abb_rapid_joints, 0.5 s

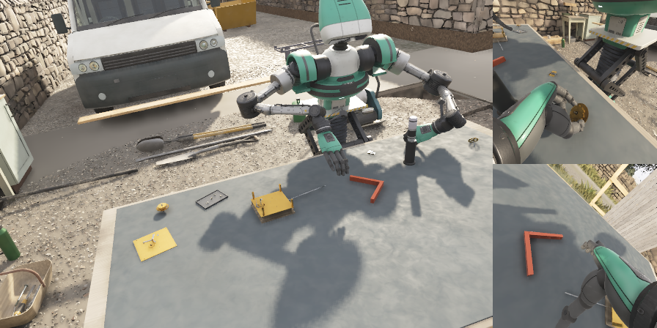R joints 53 72 -50 121 48 -66 50, 512 -268 857, 0 0 -100, 100 0 0, 96, tips 15 -36 106, 21 130 107, 4 130 108, -13 131 104, -30 124 85. L joints 55 46 -58 85 111 -105 -55, 358 195 791, -63 15 -76, 25 97 -2, 19, tips 15 -24 124, 15 -71 126, 6 -45 63, -10 -43 56, -22 -42 51. Torso joints 204. Base. Camera 1608 -823 1563, -86 17 -47, 26 96 -14
T_ROB_R: MoveAbsJ [53.1,71.6,-50.4,121.0,48.2,-66.1,49.9], vmax, fine, tool0;
T_ROB_R: g_MoveTo 96.0;
T_ROB_R: Set_thumb [15.2,-36.2,106.3];
T_ROB_R: Set_index [21.1,129.9,106.9];
T_ROB_R: Set_middle [4.0,130.5,108.2];
T_ROB_R: Set_ring [-12.5,130.7,104.5];
T_ROB_R: Set_little [-30.2,123.6,85.2];
T_ROB_L: MoveAbsJ [55.3,46.1,-58.2,85.3,110.5,-104.5,-54.9], vmax, fine, tool0;
T_ROB_L: g_MoveTo 19.1;
T_ROB_L: Set_thumb [15.1,-24.1,124.0];
T_ROB_L: Set_index [14.9,-71.4,125.6];
T_ROB_L: Set_middle [6.3,-44.9,63.0];
T_ROB_L: Set_ring [-9.9,-42.8,55.8];
T_ROB_L: Set_little [-22.3,-42.1,51.1];
Set_torso [203.9];
Set_base [0.0,0.0,0.0];

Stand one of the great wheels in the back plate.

T_ROB_R: Set_thumb [14.9,-36.6,106.5];
T_ROB_R: Set_index [21.1,129.6,107.2];
T_ROB_R: Set_middle [4.1,130.1,108.6];
T_ROB_R: Set_ring [-12.4,130.7,104.4];
T_ROB_R: Set_little [-30.5,125.3,83.9];
T_ROB_L: MoveAbsJ [57.3,46.7,-56.4,87.5,112.8,-106.7,-51.3], vmax, fine, tool0;
T_ROB_L: g_MoveTo 4.2;
T_ROB_L: Set_thumb [16.7,-39.6,120.9];
T_ROB_L: Set_index [17.2,-53.4,121.1];
T_ROB_L: Set_middle [6.3,-44.8,63.0];
T_ROB_L: Set_ring [-10.1,-43.0,56.3];
T_ROB_L: Set_little [-22.0,-42.2,51.2];
